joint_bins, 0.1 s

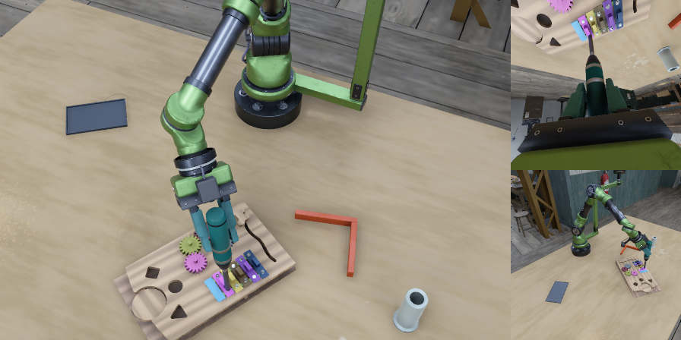R joints -31 24 -34 99 -104 -55 110, 509 132 193, 42 48 -77, -74 67 1, 37. Camera 936 397 993, -57 -26 -78, -42 91 0

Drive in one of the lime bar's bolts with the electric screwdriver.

135 131 132 123 132 116 118 0
